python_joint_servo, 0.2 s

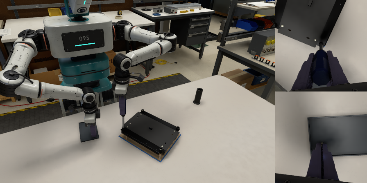R joints 81 20 -114 105 -106 67 -161, 359 -57 15, 0 0 -100, -95 32 0, 1. L joints 90 30 -93 105 -90 87 -44, 422 90 181, 0 -1 -100, 86 -50 1, 29. Torso joints 386. Base. Camera 1091 -165 782, -74 37 -57, 43 90 2
right.servo_j([1.413, 0.346, -1.984, 1.834, -1.856, 1.167, -2.813])
right.gripper.move(0.001)
left.servo_j([1.578, 0.520, -1.617, 1.839, -1.573, 1.518, -0.776])
left.gripper.move(0.029)
torso.move(0.386)
base.move(0.000, 0.000, 0.000)

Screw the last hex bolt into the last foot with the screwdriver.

right.servo_j([1.410, 0.342, -1.984, 1.828, -1.857, 1.166, -2.815])
right.gripper.move(0.000)
left.servo_j([1.579, 0.520, -1.618, 1.839, -1.570, 1.525, -0.775])
left.gripper.move(0.000)
